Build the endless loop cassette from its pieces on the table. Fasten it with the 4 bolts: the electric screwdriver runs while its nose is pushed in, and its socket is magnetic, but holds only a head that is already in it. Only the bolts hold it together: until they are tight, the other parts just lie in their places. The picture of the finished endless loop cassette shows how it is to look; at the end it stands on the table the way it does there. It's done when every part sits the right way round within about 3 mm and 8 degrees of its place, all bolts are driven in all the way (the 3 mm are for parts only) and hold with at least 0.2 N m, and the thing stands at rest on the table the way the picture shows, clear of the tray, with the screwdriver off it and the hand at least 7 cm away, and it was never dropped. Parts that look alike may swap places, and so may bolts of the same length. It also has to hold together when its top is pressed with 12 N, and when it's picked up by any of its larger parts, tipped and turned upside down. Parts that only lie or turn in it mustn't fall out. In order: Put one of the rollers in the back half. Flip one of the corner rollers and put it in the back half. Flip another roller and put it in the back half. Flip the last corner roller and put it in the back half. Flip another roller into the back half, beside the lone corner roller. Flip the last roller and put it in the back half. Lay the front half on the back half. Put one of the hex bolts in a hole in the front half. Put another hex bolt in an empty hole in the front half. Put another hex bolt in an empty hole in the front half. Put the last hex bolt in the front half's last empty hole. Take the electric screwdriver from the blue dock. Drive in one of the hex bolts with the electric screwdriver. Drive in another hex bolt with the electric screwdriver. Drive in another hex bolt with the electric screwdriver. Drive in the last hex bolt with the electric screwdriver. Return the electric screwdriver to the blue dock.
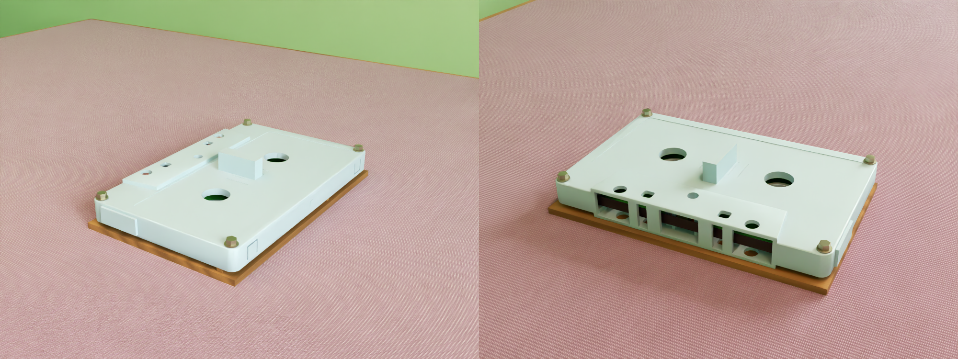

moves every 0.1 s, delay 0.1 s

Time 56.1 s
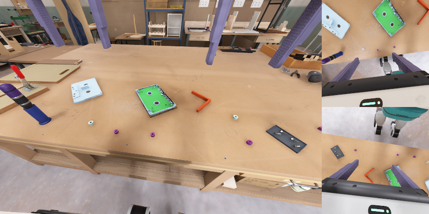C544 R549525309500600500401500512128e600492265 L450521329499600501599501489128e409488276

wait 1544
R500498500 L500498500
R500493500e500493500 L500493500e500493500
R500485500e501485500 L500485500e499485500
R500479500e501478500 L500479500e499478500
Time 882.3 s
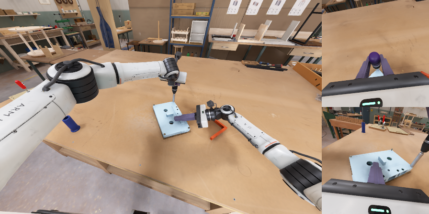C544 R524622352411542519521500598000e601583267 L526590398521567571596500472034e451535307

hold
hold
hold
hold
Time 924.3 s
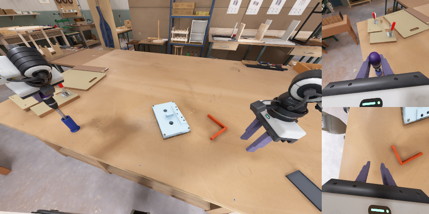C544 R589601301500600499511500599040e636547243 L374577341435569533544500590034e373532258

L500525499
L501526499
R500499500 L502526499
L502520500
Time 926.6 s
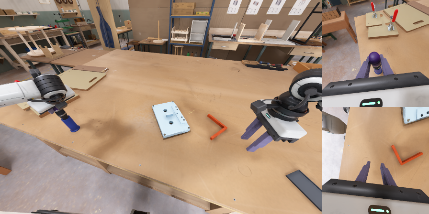C544 R589601301500600500511500599040e636547244 L374593341435568533545500590034e373534260

hold
hold
L502500498
L507499496
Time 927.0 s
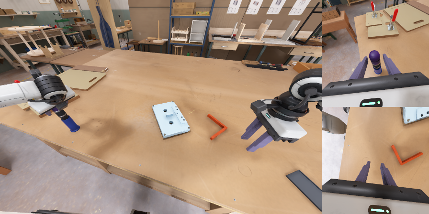C544 R589601301500600500511500599040e636547243 L374594341435568533545500590058e373534260

L515497492
L524496487
L530495485
L530495485
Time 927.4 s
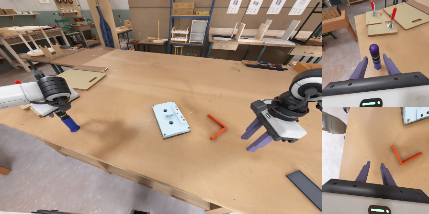C544 R589601301500600500511500599040e636547243 L382592337435568533545500589058e374534261

L525496486
L518498490
L511499494
hold
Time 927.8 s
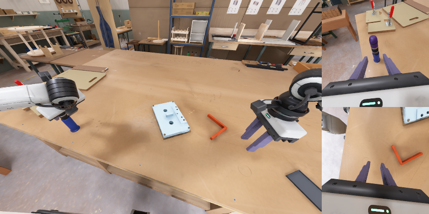C544 R589601301500600500511500599040e636547243 L392591332435568533545500589058e376533265

hold
hold
hold
hold
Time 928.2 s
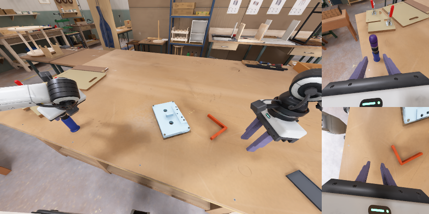C544 R589601301500600500511500599040e636547243 L393591331435568533545500590058e376532266

hold
hold
hold
hold
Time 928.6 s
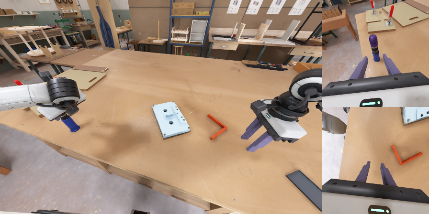C544 R589601301500600500511500599040e636547243 L393591331435568533545500590058e376532266

done
